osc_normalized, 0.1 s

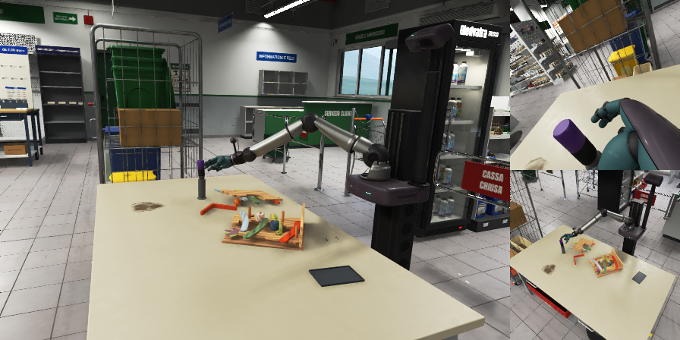R 714 -524 169, 89 0 -45, 0 -100 -1, 71, tips 15 4 125, 24 89 125, 6 90 125, -10 40 66, -21 39 59. Base. Camera 1198 1263 573, -38 -90 -22, -92 38 3

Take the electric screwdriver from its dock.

[0.018, -0.004, -0.002, 0.000, 0.000, 0.000, -0.48, 0.000, 0.000, 0.000, 0.000, 0.000, 0.000, 0.000, 0.000, 0.000, 0.000, 0.000, 0.000, 0.000, 0.000, 0.000, 0.000, 0.000, 0.000]
